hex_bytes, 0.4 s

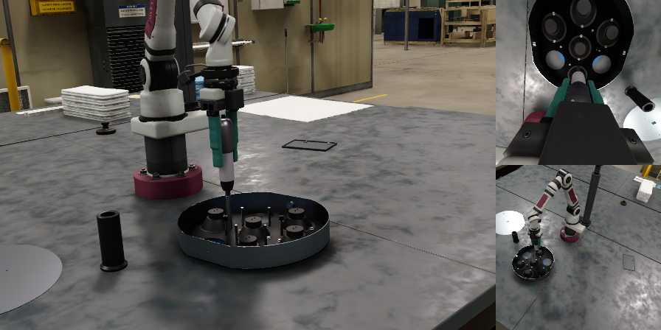R -56 279 1057, 0 100 0, -59 0 -80, 35. Camera 435, -1 27 96, 100 5 0

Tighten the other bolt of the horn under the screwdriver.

8027FF80E800800800FFF
